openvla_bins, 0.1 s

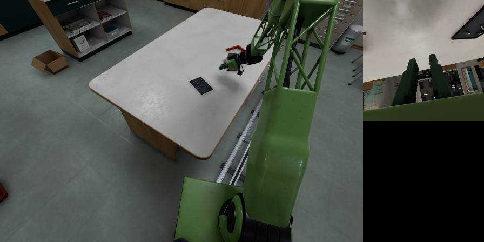R 266 -367 1050, -59 5 81, -59 66 -46, 22. Base. Head 10 55. Camera 724, 0 -57 -82

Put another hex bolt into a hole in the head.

121 136 127 122 132 116 63 128 128 128 128 128
